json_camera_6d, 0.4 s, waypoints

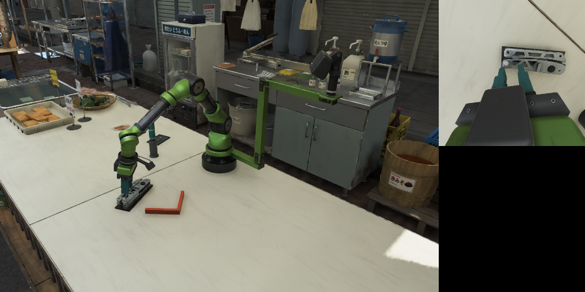R -352 159 1231, -18 84 51, 5 -51 86, 28. Camera 785, 1 -89 -45
{"arm": {"position": [-0.352, 0.159, 1.231], "rotation": [-0.983, -0.178, -0.050, 0.048, -0.507, 0.861], "gripper": 0.028}}

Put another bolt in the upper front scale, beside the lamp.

{"arm": {"position": [-0.352, 0.033, 1.300], "rotation": [-1.000, 0.021, 0.000, -0.011, -0.499, 0.867], "gripper": 0.028}}
